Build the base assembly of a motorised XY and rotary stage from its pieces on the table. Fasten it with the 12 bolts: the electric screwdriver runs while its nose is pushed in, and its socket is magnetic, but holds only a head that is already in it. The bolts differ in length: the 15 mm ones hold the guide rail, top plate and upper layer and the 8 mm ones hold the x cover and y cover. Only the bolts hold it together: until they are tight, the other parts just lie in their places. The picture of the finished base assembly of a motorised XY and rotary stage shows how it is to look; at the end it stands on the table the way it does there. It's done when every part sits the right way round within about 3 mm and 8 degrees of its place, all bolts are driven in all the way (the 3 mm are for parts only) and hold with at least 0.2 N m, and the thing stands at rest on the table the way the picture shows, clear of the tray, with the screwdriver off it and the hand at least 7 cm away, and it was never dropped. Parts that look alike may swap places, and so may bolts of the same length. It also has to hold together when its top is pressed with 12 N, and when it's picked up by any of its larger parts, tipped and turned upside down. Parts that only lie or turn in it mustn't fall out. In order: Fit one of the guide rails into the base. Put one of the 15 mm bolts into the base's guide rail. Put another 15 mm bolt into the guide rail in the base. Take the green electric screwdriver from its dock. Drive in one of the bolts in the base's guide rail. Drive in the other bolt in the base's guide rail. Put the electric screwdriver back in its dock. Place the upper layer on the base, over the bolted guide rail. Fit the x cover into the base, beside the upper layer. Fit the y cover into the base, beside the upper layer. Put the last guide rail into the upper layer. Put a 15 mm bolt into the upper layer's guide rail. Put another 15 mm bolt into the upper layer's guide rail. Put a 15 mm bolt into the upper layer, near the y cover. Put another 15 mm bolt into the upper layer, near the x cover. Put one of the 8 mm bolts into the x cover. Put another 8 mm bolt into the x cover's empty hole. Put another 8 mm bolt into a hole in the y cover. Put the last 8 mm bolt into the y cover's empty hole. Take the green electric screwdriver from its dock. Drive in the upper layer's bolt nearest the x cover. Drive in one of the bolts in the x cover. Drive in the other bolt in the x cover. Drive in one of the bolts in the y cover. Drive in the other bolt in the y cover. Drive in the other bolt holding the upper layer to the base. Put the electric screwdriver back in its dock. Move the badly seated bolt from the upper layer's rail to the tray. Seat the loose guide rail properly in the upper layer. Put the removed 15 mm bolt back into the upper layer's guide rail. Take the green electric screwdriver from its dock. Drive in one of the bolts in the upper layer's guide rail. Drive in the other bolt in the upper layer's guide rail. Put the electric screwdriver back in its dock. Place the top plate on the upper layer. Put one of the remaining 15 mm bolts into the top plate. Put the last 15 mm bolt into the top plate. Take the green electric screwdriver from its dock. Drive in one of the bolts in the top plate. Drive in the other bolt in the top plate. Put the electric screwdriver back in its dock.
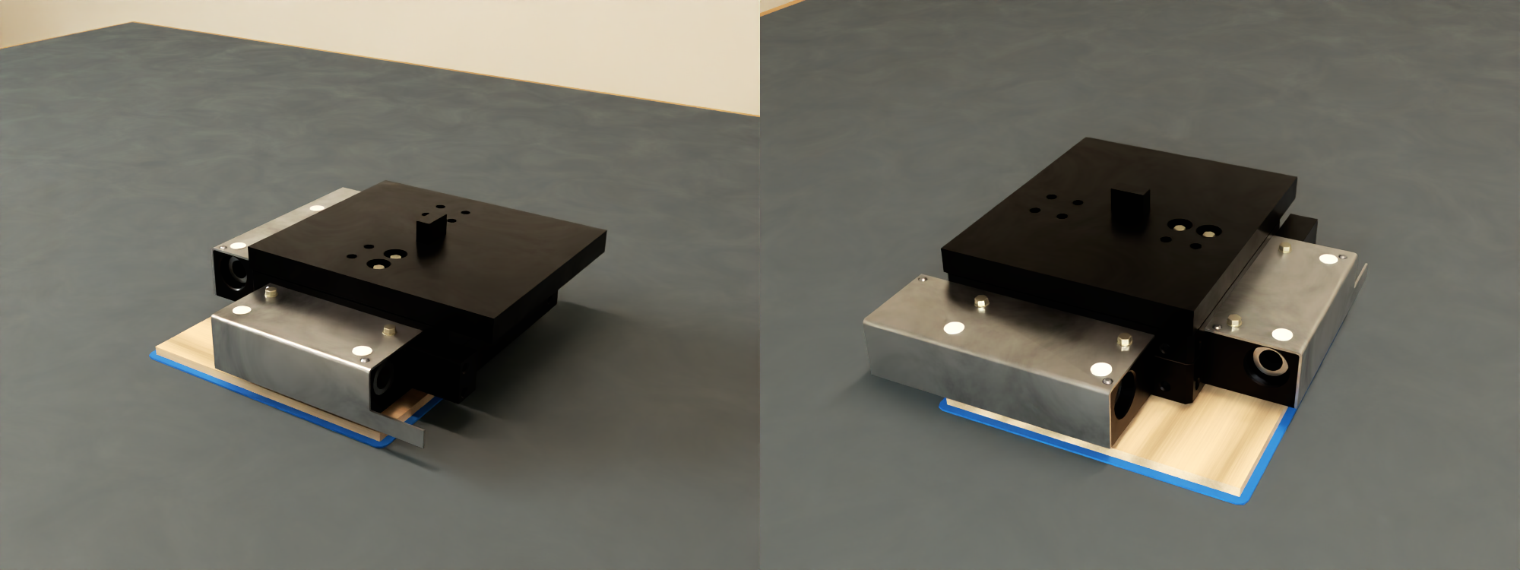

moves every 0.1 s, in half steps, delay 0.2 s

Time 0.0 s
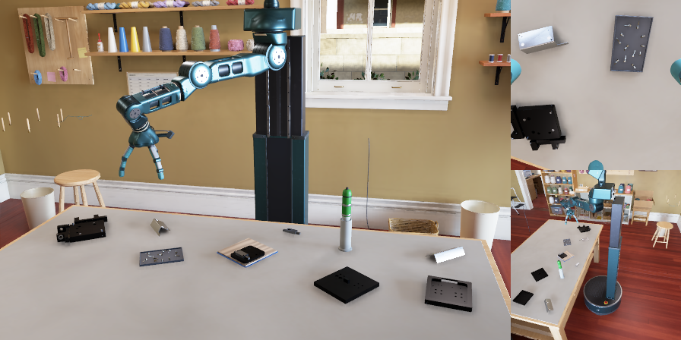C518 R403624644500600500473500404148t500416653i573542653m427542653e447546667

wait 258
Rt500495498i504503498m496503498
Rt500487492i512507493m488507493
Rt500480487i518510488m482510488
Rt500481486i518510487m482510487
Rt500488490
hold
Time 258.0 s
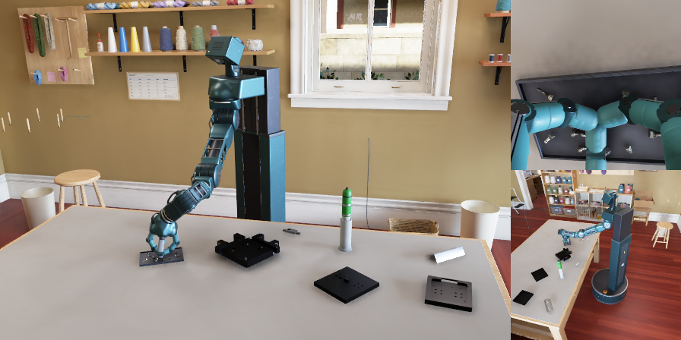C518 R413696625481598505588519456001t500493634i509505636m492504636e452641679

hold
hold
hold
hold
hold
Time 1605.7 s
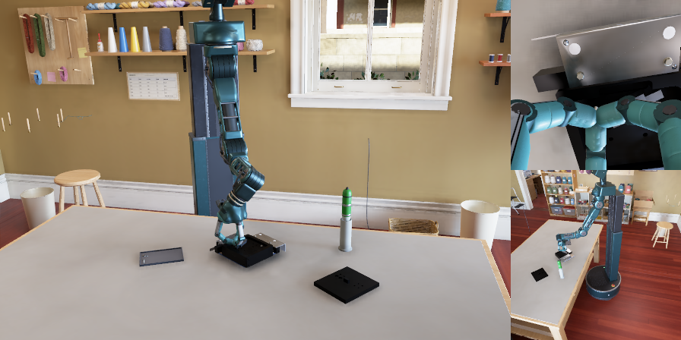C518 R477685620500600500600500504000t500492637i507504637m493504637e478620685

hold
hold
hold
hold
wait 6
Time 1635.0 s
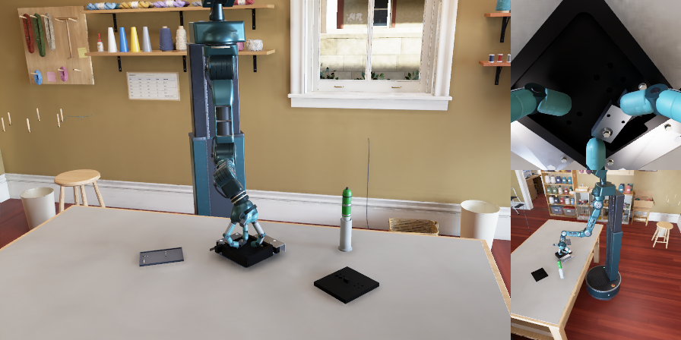C518 R487686623500600501414500552049t500467637i529516637m471516637e468627697

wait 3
Rt500503499i498499499m502499499
Rt500508499i493496499m507496499
R500502500t500512499i490494499m510494499
Rt500509500i494496500m506496500
Rt500505500i500500499m501500499
Rt500499499i496498497m505497497
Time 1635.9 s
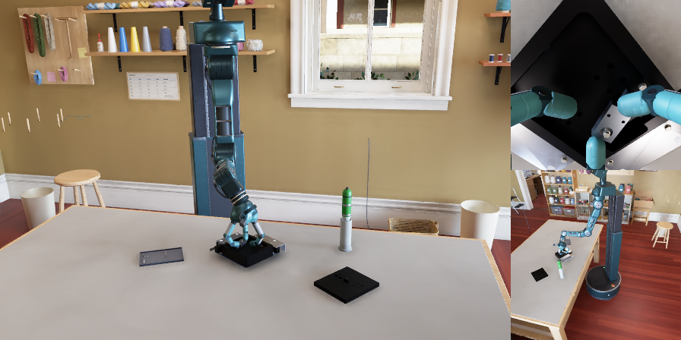C518 R487686623500600501414500552041t500474637i526515638m474515638e468627697

Rt500500498i493496495m508496495
Rt500502498i490494495m510494495
hold
hold
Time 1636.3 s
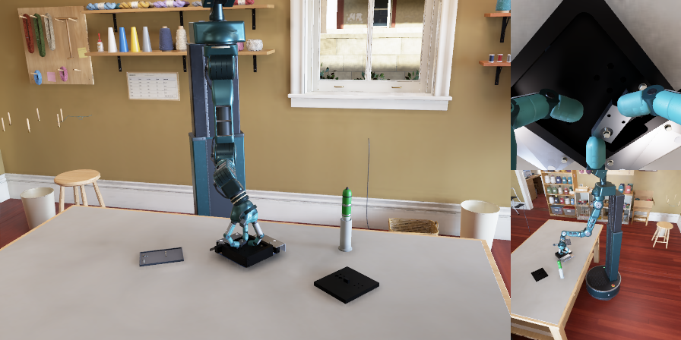C518 R487686623500600501414500552038t500478636i526515637m474515638e468627697

hold
hold
hold
hold
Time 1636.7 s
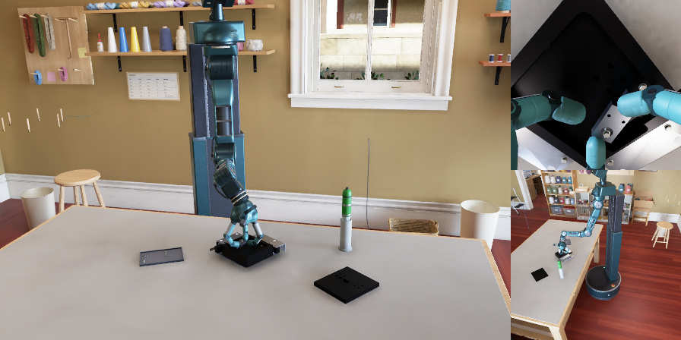C518 R487686623500600501414500552037t500481634i526515637m474515638e468627697

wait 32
R500500500
R500496500
R500494500
R500494500499502497500
R500496500
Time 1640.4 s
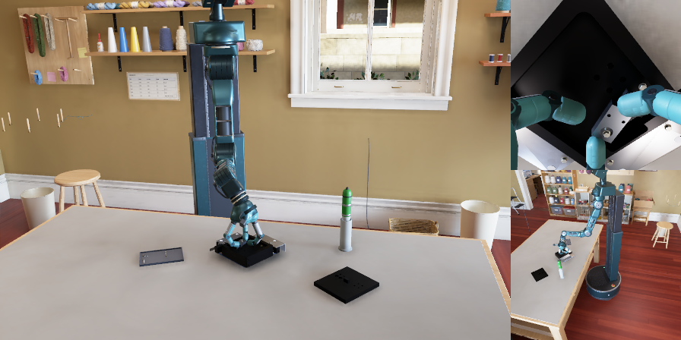C518 R487686623500600501414500552036t500481634i526515637m474515638e468627697

hold
R500498500500504500500
R498498499500510500500
R498498499500514500500
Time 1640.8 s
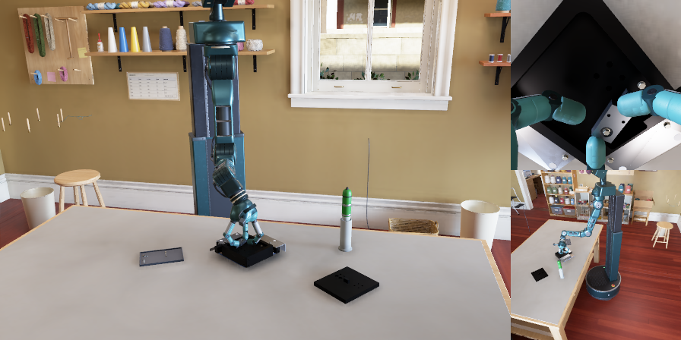C518 R487685623501600500415501552036t500481634i526515637m474515638e468627698

R498498499500516500500
R498500499500518500500
R496500499499518502500
R496500499499518502500
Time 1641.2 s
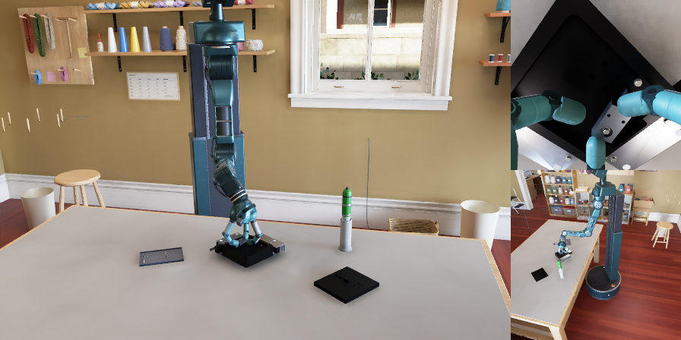C518 R487685623501600500420501560036t500481634i526515637m474515638e468627699

R498498499500518500500
R498500499500518500500
R498500499500516500500
R498500499500514500500
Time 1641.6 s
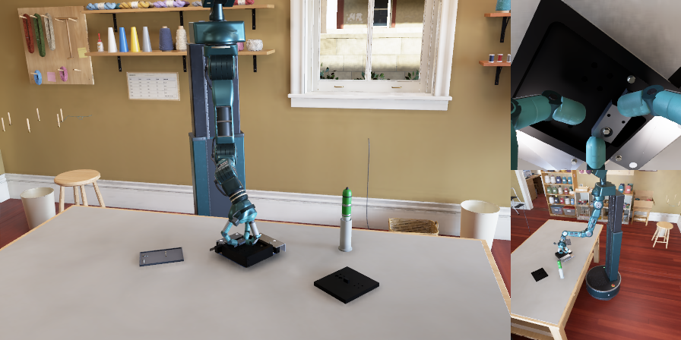C518 R486685622501600500428501570036t500481634i526515637m474515638e468628701

R498498499500510500500
R498498499500506500500
R500500500
hold
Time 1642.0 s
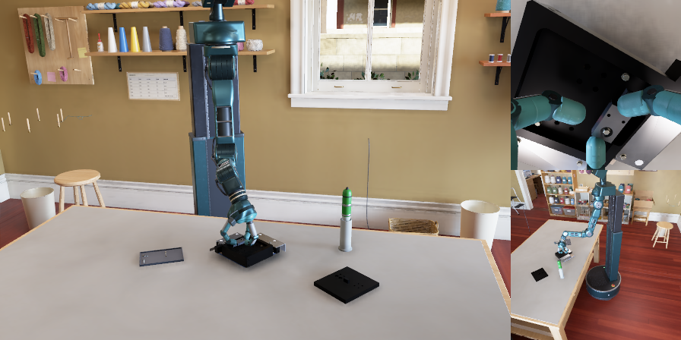C518 R486685622501600500435501576036t500481634i526515637m474515638e468628702

hold
hold
hold
hold
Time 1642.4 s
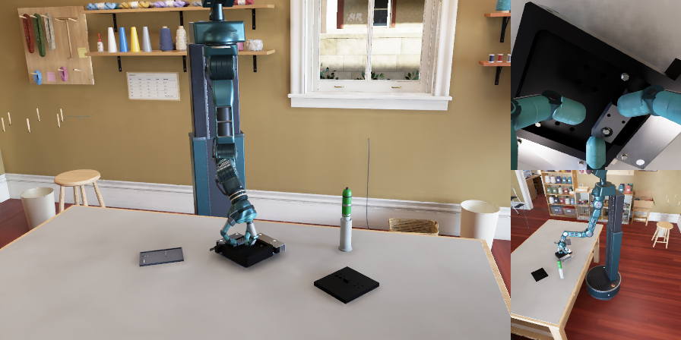C518 R486685622501600500436501577036t500481634i526515637m474515638e469628702

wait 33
R499502502
R499504502
hold
R500504500
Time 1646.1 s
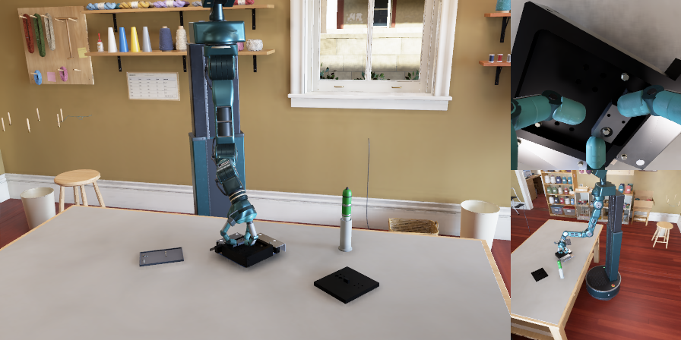C518 R485685622501600500436501577036t500481634i526515637m474515638e469628702

R500504500
hold
hold
Rt500498500i493496496m506496496
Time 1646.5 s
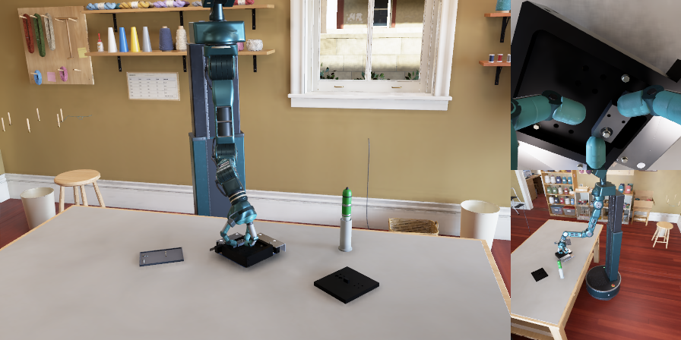C518 R485686622501600500436501577035t500481634i526515637m475515637e469628702

Ri494496497m506497497
hold
hold
hold
hold
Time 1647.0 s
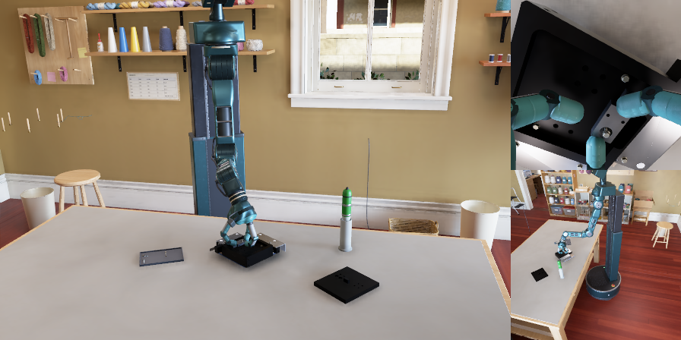C518 R485686622501600500436501577036t500479634i525515637m475515637e469628702

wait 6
Rt500497501i496498498m504498498
Rt500492502i500500499m500500499
Rt500490502i503502500m497502500
Rt500492502
Rm497502500
R500500500m499501500
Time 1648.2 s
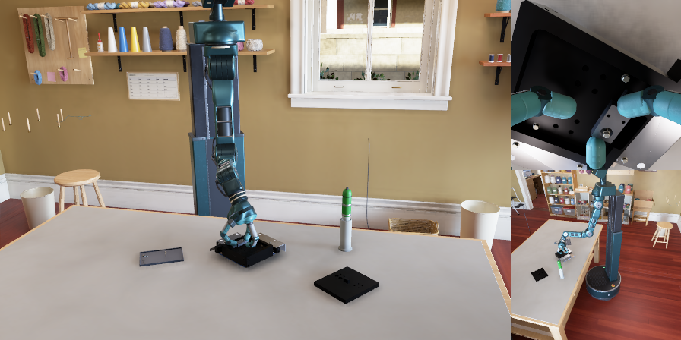C518 R485686622501600500436501577044t500470636i527516637m473515637e469628702

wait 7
R500492500
R500478500i500500501
R500468500
R500468500
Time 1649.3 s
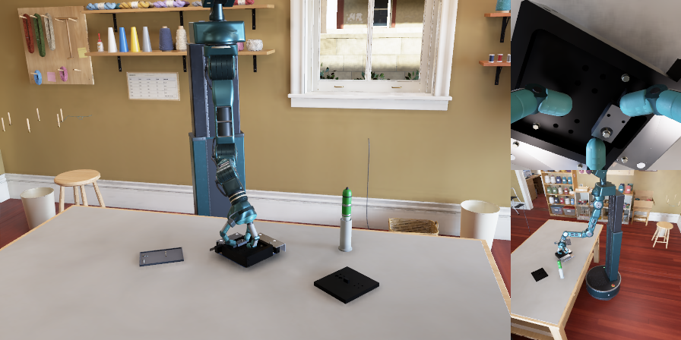C518 R485686622501600500436501577048t500468637i528516637m471517637e469628702

R500478500
hold
Ri500500499
hold
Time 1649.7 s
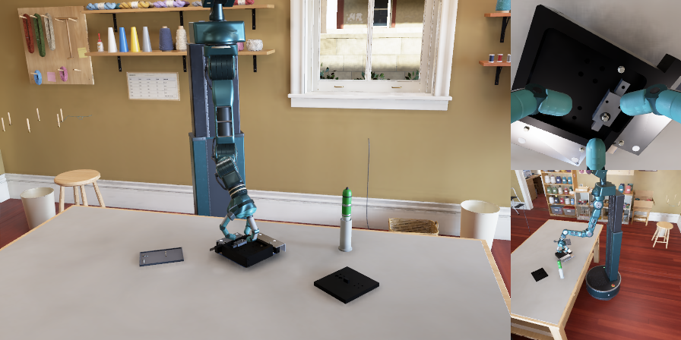C518 R485680622501600500436501577049t500468637i528516638m471517637e469628702

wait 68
R496492501t500501500i498499500m502499500
R485480501500502500500t500503499i496497498m505497498
R462476500500506500500t500507497i491495495m509495495
R430484500500512500500t500512493i485491491m516491490
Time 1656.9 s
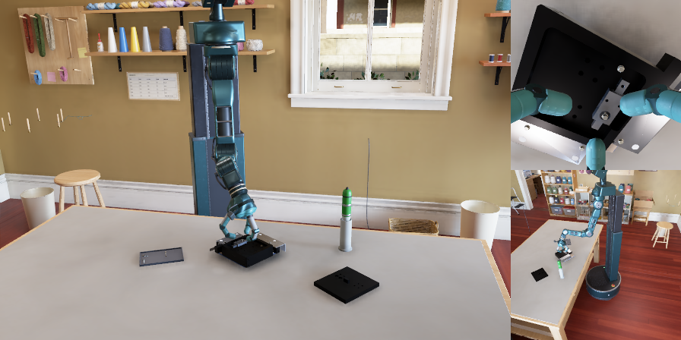C518 R485679622501600500436501577048t500468637i528516637m472516637e468628701

R405496500499514502500t500513494i484491492m516491492
R392502500499516502500t500513494i485491492m515491492
R390504501500516500500t500507498i492496498m507496498
R390506501502516501500t500508499i492495498m508496498
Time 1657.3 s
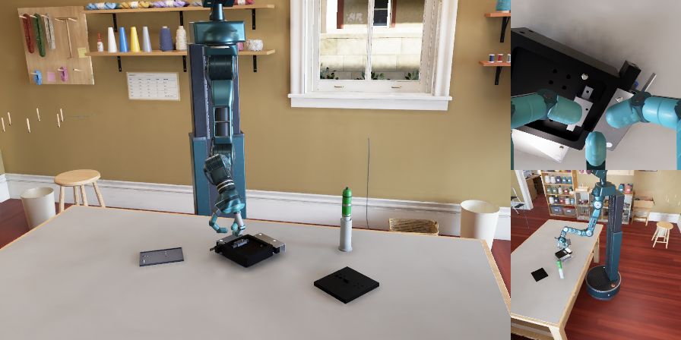C518 R473676622501600500442501581018t500480632i514508629m486508629e465628702

R392512500501516503500t500507500i492496498m507496499
R392518500499516502500t500494507i508505508m492505509
R392522502499516502500
R392524500499516502500
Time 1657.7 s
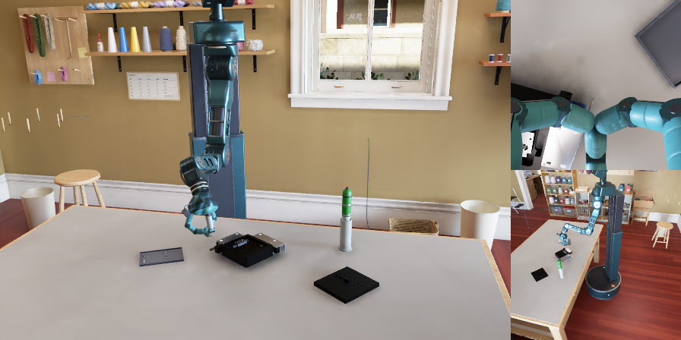C518 R450678622501600500451500587001t500490630i507504630m493504629e459627701

R397528499499516502500
R408530499499514502500
R429532499501510503500
R460536501499506502500
